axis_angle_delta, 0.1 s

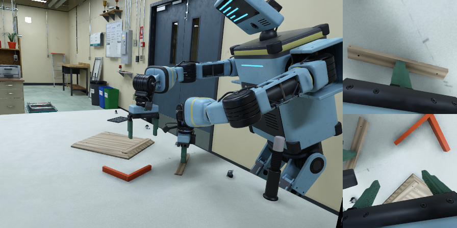R 604 -3 124, -1 0 -100, 95 31 -1, 100. L 432 27 17, -1 1 -100, -40 -92 -1, 0. Base. Camera 735 977 419, -24 -95 -20, -97 23 6

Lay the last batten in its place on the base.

right position: 0.0 0.0 0.0; rotation: 0.99 0.15 0.03 0.1
left position: 0.1 -0.8 0.8; rotation: -0.93 0.36 0.00 0.6
base: 0.0 0.0 0.0
